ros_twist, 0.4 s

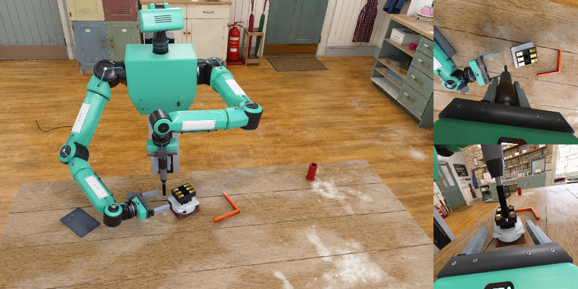R 569 -38 114, -43 89 -13, 90 44 0, 90. L 566 -23 289, -1 0 -100, 0 100 0, 34. Base. Camera 1636 -33 1166, -80 16 -58, 16 98 5

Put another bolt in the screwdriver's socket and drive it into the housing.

right_twist: {linear: {x: -0.061, y: 0.123, z: -0.053}, angular: {x: -0.25, y: -0.11, z: 0.00}}
right_gripper: {position: 0.090}
left_twist: {linear: {x: -0.066, y: 0.188, z: 0.001}, angular: {x: 0.00, y: 0.00, z: 0.00}}
left_gripper: {position: 0.025}
cmd_vel: {linear: {x: 0.000, y: 0.000}, angular: {z: 0.000}}
